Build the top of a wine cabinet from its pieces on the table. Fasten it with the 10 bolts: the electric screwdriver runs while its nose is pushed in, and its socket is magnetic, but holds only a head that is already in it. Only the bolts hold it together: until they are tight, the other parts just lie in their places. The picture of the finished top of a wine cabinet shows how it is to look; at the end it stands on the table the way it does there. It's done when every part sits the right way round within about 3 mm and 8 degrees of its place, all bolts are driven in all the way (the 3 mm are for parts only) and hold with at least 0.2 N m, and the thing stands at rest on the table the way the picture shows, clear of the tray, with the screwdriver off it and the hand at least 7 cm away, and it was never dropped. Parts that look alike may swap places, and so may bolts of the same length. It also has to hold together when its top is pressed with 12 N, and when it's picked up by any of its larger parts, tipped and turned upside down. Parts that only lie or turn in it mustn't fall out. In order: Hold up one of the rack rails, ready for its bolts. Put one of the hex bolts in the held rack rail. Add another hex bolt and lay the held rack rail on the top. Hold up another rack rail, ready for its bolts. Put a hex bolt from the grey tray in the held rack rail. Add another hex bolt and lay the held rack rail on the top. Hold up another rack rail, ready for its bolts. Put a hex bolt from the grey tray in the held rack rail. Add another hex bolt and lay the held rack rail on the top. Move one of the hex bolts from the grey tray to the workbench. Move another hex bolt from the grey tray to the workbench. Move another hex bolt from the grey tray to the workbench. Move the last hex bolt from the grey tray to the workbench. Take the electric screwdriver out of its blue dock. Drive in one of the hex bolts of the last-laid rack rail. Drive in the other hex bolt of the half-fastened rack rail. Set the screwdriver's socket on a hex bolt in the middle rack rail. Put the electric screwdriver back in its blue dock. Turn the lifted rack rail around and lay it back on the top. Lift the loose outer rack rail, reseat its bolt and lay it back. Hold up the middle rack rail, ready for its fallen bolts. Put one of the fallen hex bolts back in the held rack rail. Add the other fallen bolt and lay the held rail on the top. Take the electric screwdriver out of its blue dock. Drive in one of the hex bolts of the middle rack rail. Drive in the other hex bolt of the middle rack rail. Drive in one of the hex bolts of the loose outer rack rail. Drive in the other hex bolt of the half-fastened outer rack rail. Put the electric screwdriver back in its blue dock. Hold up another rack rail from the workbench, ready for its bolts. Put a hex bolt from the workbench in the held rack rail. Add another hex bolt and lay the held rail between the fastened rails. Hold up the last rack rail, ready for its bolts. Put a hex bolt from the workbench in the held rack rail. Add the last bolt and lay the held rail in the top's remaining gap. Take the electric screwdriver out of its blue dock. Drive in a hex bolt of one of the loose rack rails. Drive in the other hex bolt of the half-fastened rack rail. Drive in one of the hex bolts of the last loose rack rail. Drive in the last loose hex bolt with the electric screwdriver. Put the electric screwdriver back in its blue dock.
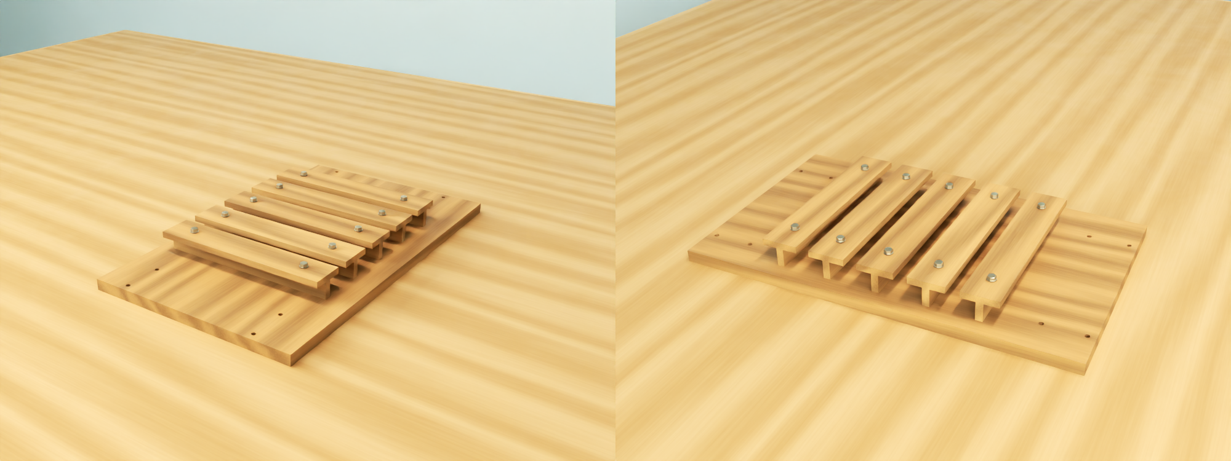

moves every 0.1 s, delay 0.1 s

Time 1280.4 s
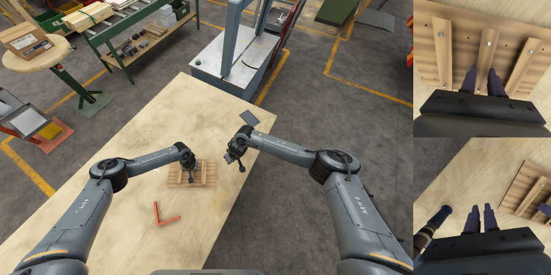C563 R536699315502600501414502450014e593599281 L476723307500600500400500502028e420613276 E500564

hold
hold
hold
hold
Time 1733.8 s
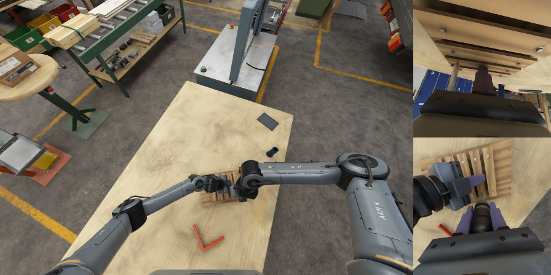C564 R538696263500600501599500513035e606598270 L541722277565576509487500599000e430643240 E500564

hold
hold
hold
hold
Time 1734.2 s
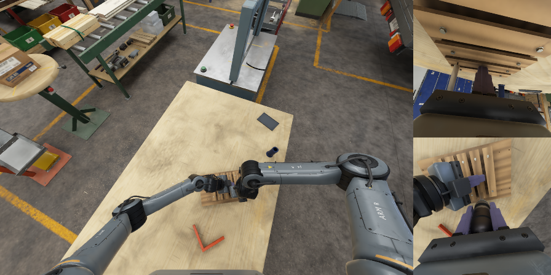C564 R538696263500600501599500513035e606598270 L541722277565576509487500599000e430643240 E500564

R500503500
R500504500
R500504500
R500504500
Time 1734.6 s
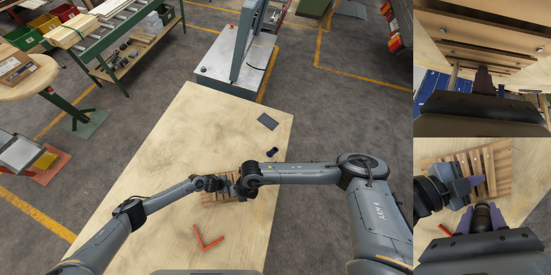C564 R538696263499600501599500513035e606598270 L541722277565576509487500599000e430643240 E500564

R500504500
R500504499
R500504499
R500504500
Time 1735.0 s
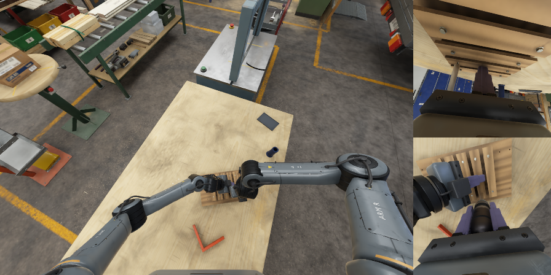C564 R539696263499600501599500513035e606598269 L541722277565576509487500599000e430643240 E500564

R500504500
hold
hold
hold
